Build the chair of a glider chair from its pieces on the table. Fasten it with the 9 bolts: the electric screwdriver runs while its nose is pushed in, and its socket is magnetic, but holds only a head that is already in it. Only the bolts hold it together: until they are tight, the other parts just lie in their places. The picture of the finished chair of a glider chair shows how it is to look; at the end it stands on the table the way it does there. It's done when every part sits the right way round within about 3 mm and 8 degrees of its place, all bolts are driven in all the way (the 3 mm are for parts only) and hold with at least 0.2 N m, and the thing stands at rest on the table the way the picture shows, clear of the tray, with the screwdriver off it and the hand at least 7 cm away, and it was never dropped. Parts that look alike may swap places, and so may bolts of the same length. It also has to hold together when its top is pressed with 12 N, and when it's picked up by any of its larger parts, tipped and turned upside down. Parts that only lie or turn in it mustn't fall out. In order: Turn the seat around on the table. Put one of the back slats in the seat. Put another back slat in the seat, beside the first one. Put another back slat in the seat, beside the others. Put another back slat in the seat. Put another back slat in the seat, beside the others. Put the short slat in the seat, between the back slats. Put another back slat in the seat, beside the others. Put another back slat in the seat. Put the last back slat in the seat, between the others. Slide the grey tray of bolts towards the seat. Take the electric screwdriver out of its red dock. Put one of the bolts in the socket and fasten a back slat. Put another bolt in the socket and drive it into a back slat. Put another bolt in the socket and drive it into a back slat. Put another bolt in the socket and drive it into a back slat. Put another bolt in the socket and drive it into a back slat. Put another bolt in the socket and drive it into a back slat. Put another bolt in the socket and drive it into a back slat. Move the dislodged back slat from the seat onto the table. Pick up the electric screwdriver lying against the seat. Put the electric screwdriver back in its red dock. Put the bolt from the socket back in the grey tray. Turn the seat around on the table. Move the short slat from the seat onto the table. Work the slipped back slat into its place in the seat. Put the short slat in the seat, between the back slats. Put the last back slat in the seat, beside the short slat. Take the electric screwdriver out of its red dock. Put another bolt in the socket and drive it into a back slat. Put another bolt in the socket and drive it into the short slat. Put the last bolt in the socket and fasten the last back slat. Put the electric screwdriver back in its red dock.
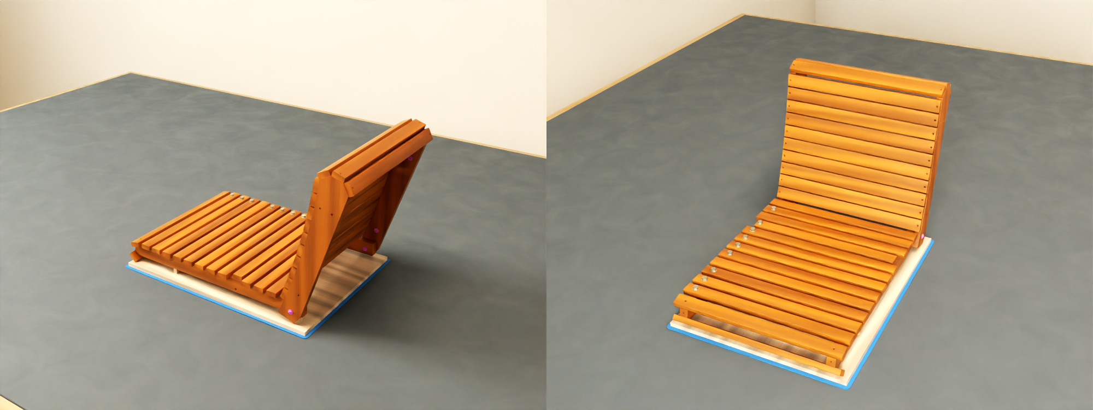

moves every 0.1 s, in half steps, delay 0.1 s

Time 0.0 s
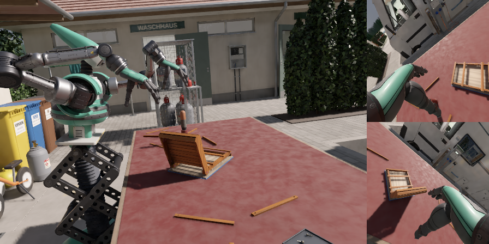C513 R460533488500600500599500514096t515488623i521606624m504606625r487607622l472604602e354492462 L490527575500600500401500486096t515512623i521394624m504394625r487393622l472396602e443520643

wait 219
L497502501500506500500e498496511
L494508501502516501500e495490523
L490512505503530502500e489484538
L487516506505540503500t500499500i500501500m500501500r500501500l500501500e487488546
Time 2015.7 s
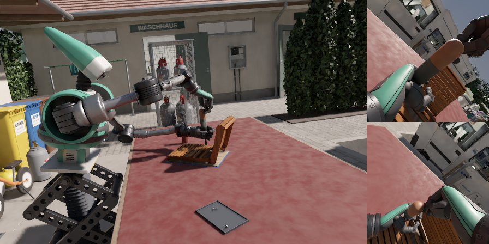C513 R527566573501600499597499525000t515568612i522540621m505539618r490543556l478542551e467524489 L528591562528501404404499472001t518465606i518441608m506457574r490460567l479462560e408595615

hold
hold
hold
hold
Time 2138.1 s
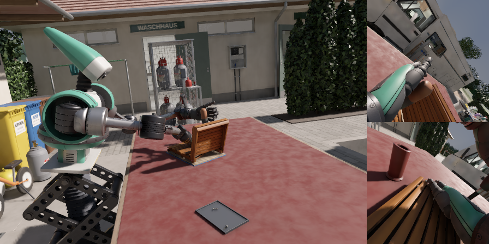C513 R510625590507596527574477563030t555604575i527643597m504653602r482645597l460623585e468558483 L531567572529500404404500471000t564404580i523420605m505416611r487421606l468431591e412585626

hold
R500504500
R500506500
R500506500
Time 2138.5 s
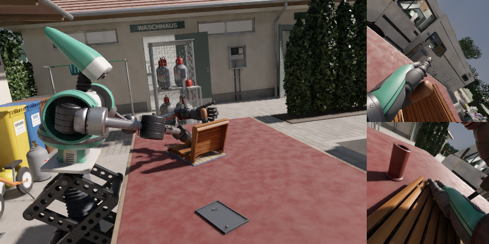C513 R510625590507596526574477563030t555604575i527643597m504653602r482645597l460623585e468558483 L531567572529500404404500471000t564404580i523420605m505416611r487421606l468431591e412585626

Rl501500501
hold
hold
Rl500498502
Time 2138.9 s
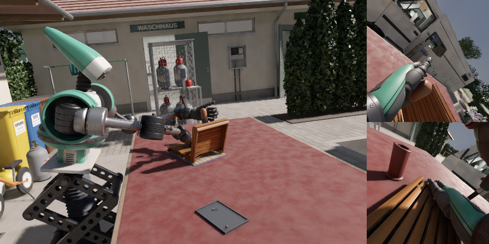C513 R510626590508596527574477563029t556604574i527643597m504653602r482645597l460625583e468558483 L530567572529500404404500471000t564404580i523420605m505416611r487421606l468431591e412585626

Rl500497503
hold
Rl499499500
hold
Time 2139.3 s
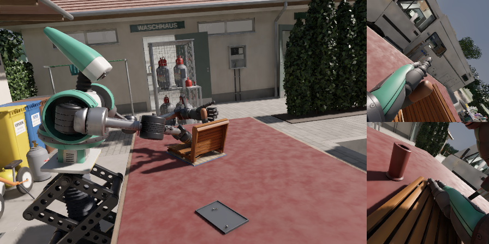C513 R510626590507596527574477563029t555604573i527643597m504653602r482645597l461623585e468558483 L531567572529500404404500471000t564404580i523420605m505416611r487421606l468431591e412585626

Rl500500501
Rl500501499
Rl500499501
hold
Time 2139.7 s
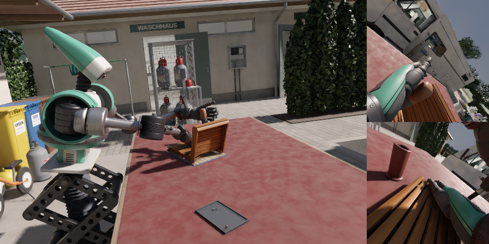C513 R510625590508596527574476563030t556604574i527643597m504653602r482645597l460625583e468558483 L530567572529500404404500471000t564404580i523420605m505416611r487421606l468431591e412585626

R498510499l501496505
R497512498l500499501
R497512498l500496504
Rl499499500
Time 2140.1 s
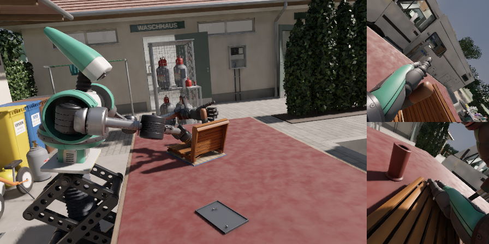C513 R510625590508596526573476564029t556604574i527643597m504653602r482645597l461623585e468558484 L530567572529500404404500471000t564404580i523420605m505416611r487421606l468431591e412585626

Rl498500499
Rl498501499
Rl498500499
Rl498500499
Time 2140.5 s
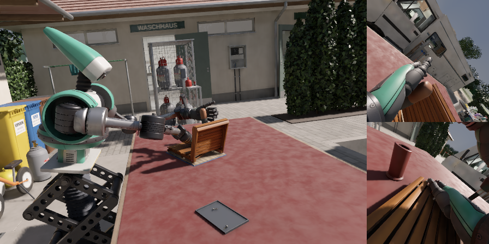C513 R510626590508596526573476564029t555605573i527643597m504653602r482645597l461624584e467558484 L530567572529500404404500471000t564404580i523420605m505416611r487421606l468431591e412585626

Rl499500499
Rl500498501
Rl501498503
Rl501499501
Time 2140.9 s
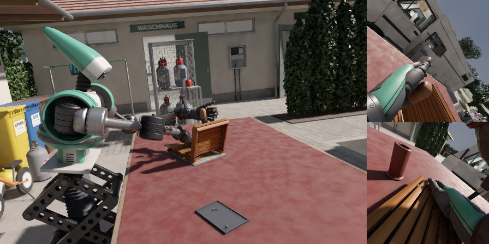C513 R510626590508596527574476563029t556605573i527643597m504653602r482645597l459624583e467559483 L530567572529500404404500471000t564404580i523420605m505416611r487421606l468431591e412585626

Rl500499502
hold
R500510500l500499501
R500512500l501498503
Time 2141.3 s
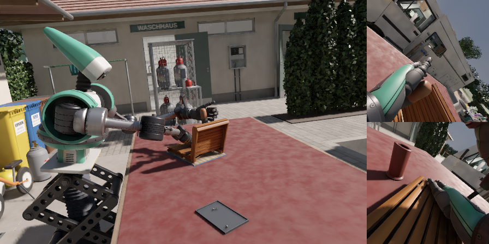C513 R510626590509596527574476563029t556604574i527643597m504653602r482645597l460625583e467559483 L530567572529500404404500471000t564404580i523420605m505416611r487421606l468431591e412585626

R499512502
R499512502
Rl500498502
Rl500498502
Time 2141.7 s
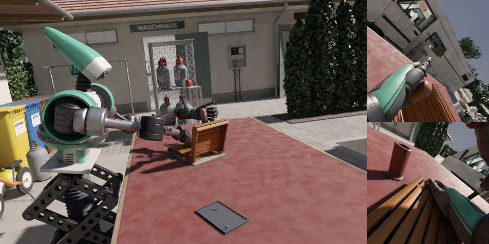C513 R510626590509596527574475563029t555604574i527643597m504653602r482645597l460625583e467559483 L530567572529500404404500471000t564404580i523420605m505416611r487421606l468431591e412585626

hold
hold
hold
hold
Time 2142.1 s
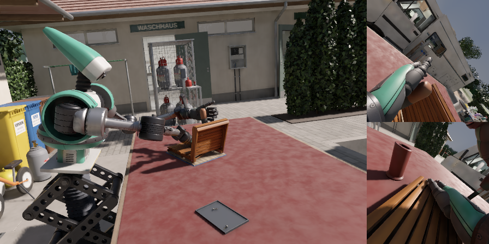C513 R510626590509596527574475563029t555604574i527643597m504653602r482645597l460624583e467559483 L530567572529500404404500471000t564404580i523420605m505416611r487421606l468431591e412585626

Rl500499501
Rl500499502
Rt501500500
Rl500498503
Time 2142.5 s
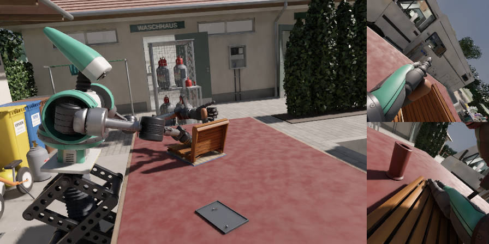C513 R510626590509596527574475563029t555604574i527643597m504653602r482645597l460625582e467559483 L530567572529500404404500471000t564404580i523420605m505416611r487421606l468431591e412585626

hold
R499514502
R499516502
hold
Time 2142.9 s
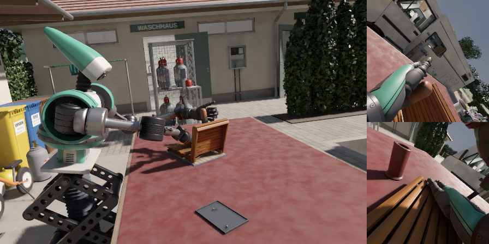C513 R510626590509596527574475563030t557604574i527643597m504653602r482645597l460625583e467559483 L530567572529500404404500471000t564404580i523420605m505416611r487421606l468431591e412585626

hold
hold
hold
hold
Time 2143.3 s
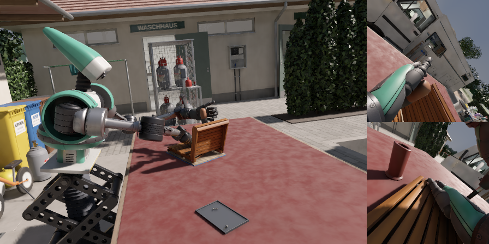C513 R510626590509596527574475563029t557604574i527643597m504653602r482646597l460625583e467559483 L530567572529500404404500471000t564404580i523420605m505416611r487421606l468431591e412585626

Rl500498502
Rl500498503
hold
hold
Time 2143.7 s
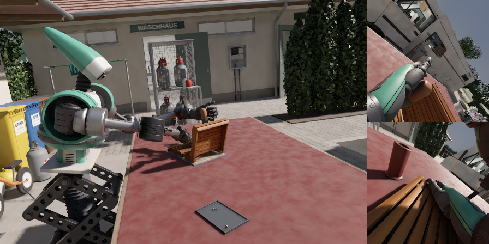C513 R510626590510596527574475563029t557604574i527643597m504653602r482646597l460625582e467559483 L530567572529500404404500471000t564404580i523420605m505416611r487421606l468431591e412585626

hold
Rl501498502
Rl501497503
Rl501498503
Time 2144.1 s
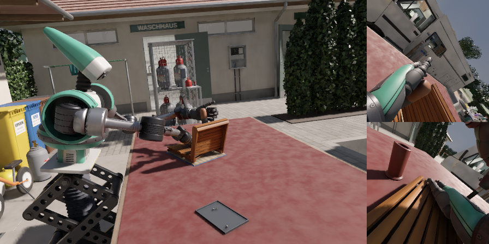C513 R511626590510596527574475563029t557604574i527643597m504653602r482645597l459625582e467559483 L530567572529500404404500471000t564404580i523420605m505416611r487421606l468431591e412585626

Rl500499501
Rl500499501
R497514501l500497503
Rl500497504
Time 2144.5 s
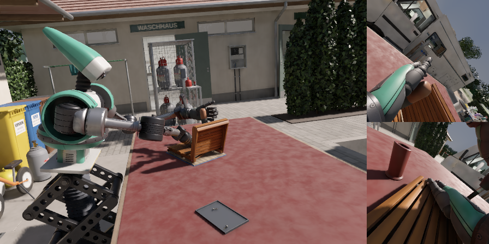C513 R510626590509596527574475563029t556604574i527643597m504653602r482646597l460625582e467559483 L530567572529500404404500471000t564404580i523420605m505416611r487421606l468431591e412585626

Rl500498503
hold
Rl500499501
Rt499500501
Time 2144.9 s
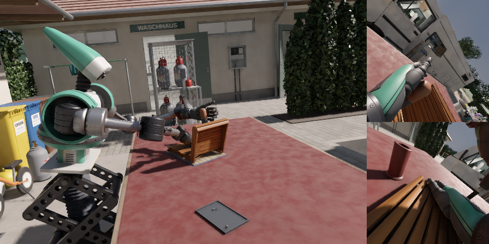C513 R510626590510596527574475563029t557604574i527643597m504653602r482646597l459625583e467559483 L530567572529500404404500471000t564404580i523420605m505416611r487421606l468431591e412585626

Rl501498503
Rr500499501
Rt500500501l500499501
Rt499500500l500498503
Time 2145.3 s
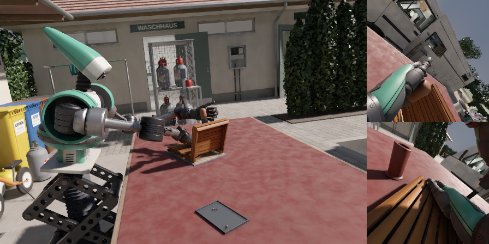C513 R510626590510596527574475563030t557604574i527643597m504653602r482645597l460625582e467559483 L530567572529500404404500471000t564404580i523420605m505416611r487421606l468431591e412585626

hold
Rt500499500l500499501
Rt501500500l500498503
R502500501500500500500t498500501l501497503
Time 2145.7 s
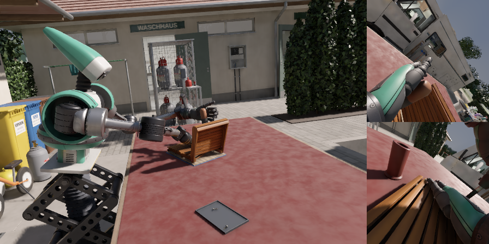C513 R511626589510596528574475562030t558603574i527643597m504653602r482645597l459625582e467559483 L530567572529500404404500471000t564404580i523420605m505416611r487421606l468431591e412585626

Rt497501501l501497504
R502502501t498501500
Rt498501500
hold
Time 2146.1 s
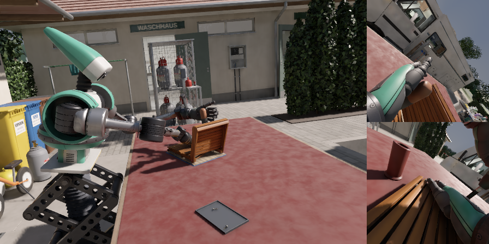C513 R511626590510595528574474562030t558604574i527643597m504653602r482645597l460623584e467560483 L531567572529500404404500471000t564404580i523420605m505416611r487421606l468431591e412585626

hold
hold
R500502500499500502500
Rt500500501
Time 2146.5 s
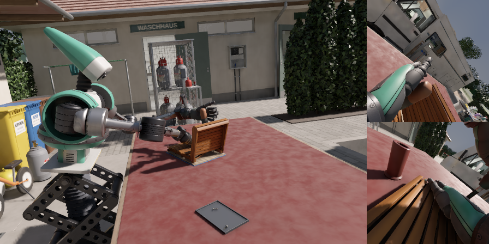C513 R511626590510596528574474562029t557604574i527643597m504653602r482645597l460623585e467560482 L531567572529500404404500471000t564404580i523420605m505416611r487421606l468431591e412585626

hold
hold
hold
hold
